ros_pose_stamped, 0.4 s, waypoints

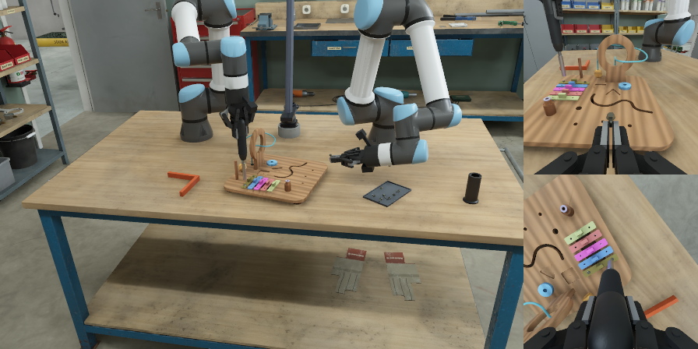R 539 -75 233, 0 1 -100, 73 -68 0, 30. L 444 241 99, -17 -96 -22, -98 18 0, 3. Camera 1915 318 796, -87 -21 -46, -21 98 -5
right_pose: {position: {x: 0.5389, y: -0.0748, z: 0.2334}, orientation: {x: -0.916, y: -0.401, z: -0.002, w: 0.003}}
right_gripper: {position: 0.0302}
left_pose: {position: {x: 0.4436, y: 0.2411, z: 0.0989}, orientation: {x: 0.501, y: -0.598, z: 0.400, w: 0.481}}
left_gripper: {position: 0.0026}

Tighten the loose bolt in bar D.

right_pose: {position: {x: 0.5421, y: -0.0753, z: 0.2264}, orientation: {x: -0.916, y: -0.401, z: -0.004, w: 0.002}}
right_gripper: {position: 0.0206}
left_pose: {position: {x: 0.4436, y: 0.2412, z: 0.0989}, orientation: {x: 0.500, y: -0.598, z: 0.401, w: 0.481}}
left_gripper: {position: 0.0000}
